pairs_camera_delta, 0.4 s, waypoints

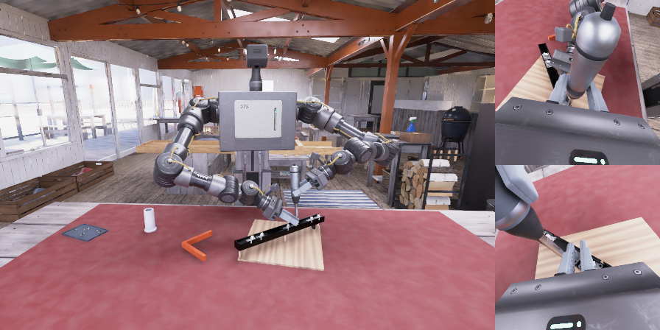R 181 212 1030, 86 50 -9, -24 24 -94, 11. L 183 101 1045, -84 53 5, -3 -14 99, 35. Base. Camera 527, 0 -97 -24

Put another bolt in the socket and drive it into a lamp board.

R: position x=-1 y=+5 z=+1 rotation rx=+0.0 ry=-0.2 rz=+0.8 | L: position x=+2 y=+1 z=-2 rotation rx=+1.2 ry=-0.1 rz=+0.7 grip=-35 | base forward=+0 left=+0 turn_left=+0.0
